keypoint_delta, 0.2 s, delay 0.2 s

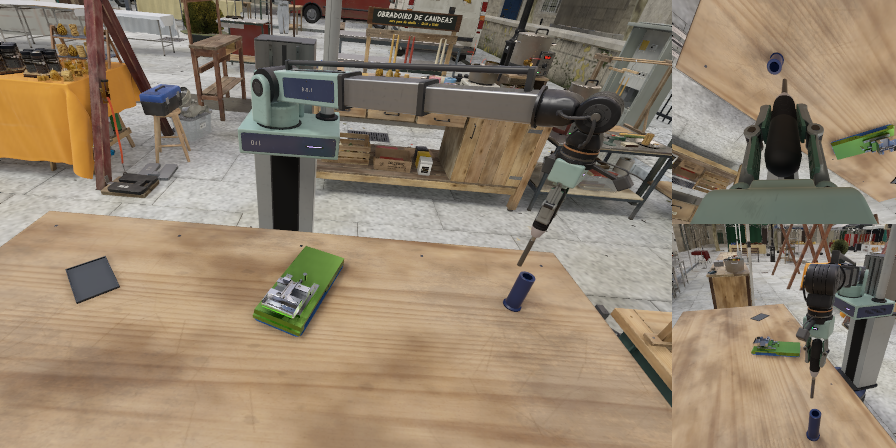R 511 382 644, 1 100 0, -73 1 -68, 32. Base. Camera 686, 4 57 82, 100 -8 0

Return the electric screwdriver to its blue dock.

R535519499478500479524499522 B500500500
